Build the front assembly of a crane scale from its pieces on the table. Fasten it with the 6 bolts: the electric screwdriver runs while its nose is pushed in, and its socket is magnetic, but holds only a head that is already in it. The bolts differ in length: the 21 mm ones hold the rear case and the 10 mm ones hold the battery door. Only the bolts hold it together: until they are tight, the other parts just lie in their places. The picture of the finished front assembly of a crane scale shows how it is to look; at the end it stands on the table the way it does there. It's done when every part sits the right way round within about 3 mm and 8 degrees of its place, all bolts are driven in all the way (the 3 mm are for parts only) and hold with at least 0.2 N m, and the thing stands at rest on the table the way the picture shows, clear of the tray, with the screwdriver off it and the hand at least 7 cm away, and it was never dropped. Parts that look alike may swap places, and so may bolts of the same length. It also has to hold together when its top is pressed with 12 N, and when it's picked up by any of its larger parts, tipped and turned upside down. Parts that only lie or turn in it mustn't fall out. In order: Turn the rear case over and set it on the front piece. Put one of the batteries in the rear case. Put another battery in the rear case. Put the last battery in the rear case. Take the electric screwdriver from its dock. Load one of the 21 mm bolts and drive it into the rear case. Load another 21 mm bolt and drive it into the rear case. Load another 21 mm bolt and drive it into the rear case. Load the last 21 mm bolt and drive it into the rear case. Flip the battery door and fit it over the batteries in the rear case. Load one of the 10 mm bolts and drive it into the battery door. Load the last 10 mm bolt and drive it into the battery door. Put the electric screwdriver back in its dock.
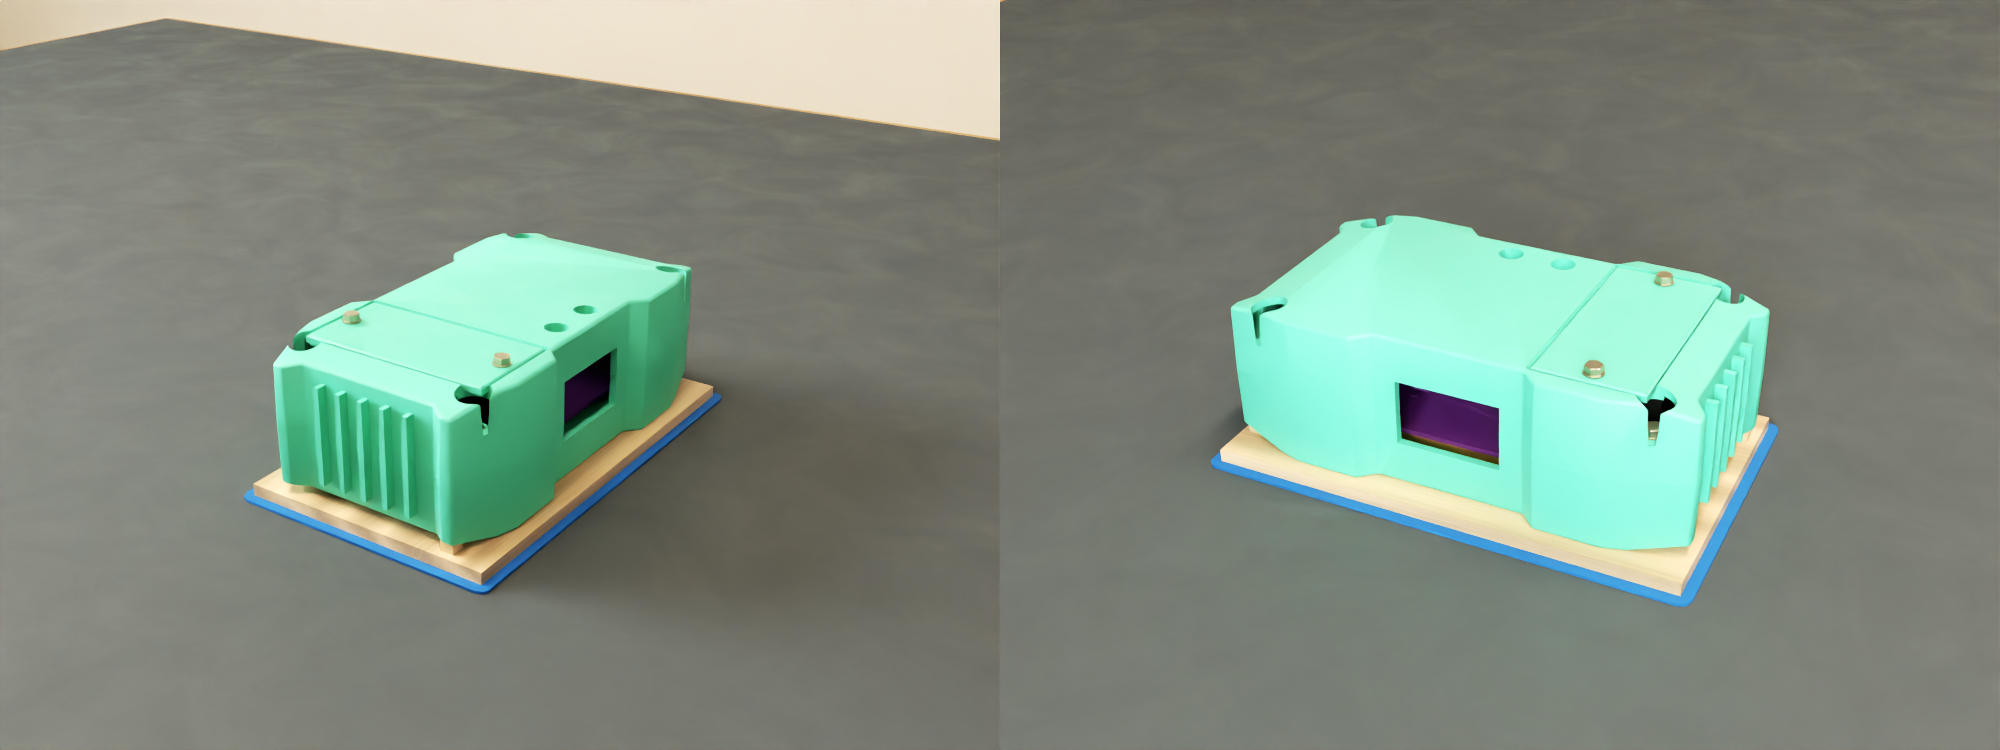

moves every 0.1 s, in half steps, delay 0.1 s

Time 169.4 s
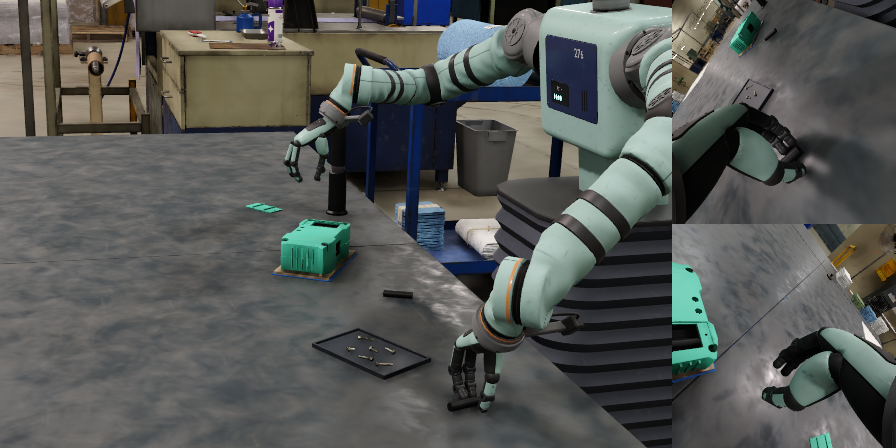C516 R488613717500600500403500476024t513521605i520557605m505558605e554575784 L549642537501600500547500412019t513479605i520447605m505448605e607552541

Lt500491499i500505500m500505500
Lt500490499i500505500m500505500
Lt500491499i500505500m500505500
Lt500495499i500506500m500501500
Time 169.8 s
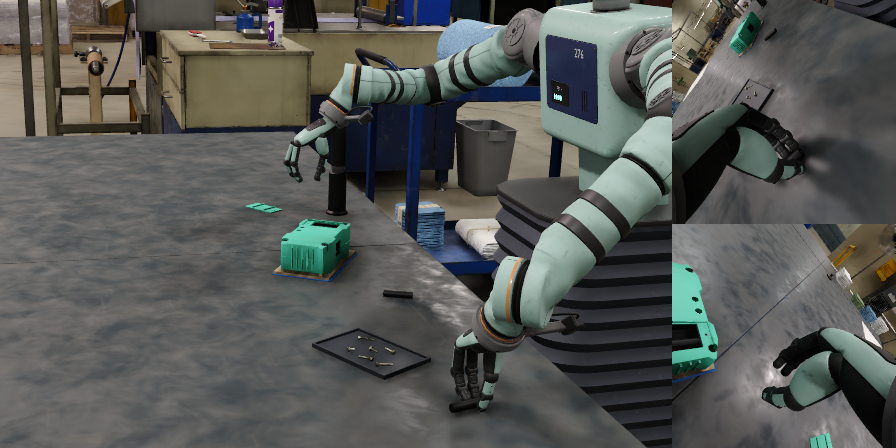C516 R488613717500600500403500476024t513521605i520557605m505558605e554575784 L549642537501600500547499412010t513476606i520453606m505453605e607552541

Lt500491498i499502499m500501499
Lt501487496i499503498m500503498
Lt501483495i498505497m499505497
Li499504497m499505497
